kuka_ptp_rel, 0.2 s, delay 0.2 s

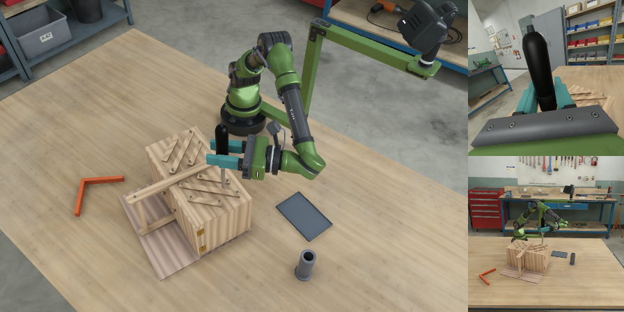R joints -58 38 -5 80 -131 142 -116, 396 219 1087, 50 -87 0, -87 -50 0, 34. Camera 813 622 1745, -50 -41 -76, -63 77 0

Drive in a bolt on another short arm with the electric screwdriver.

PTP_REL {A1 0.43, A2 1.67, A3 -0.26, A4 -2.68, A5 0.20, A6 -0.66, A7 -0.67}
GRIP(0.2)
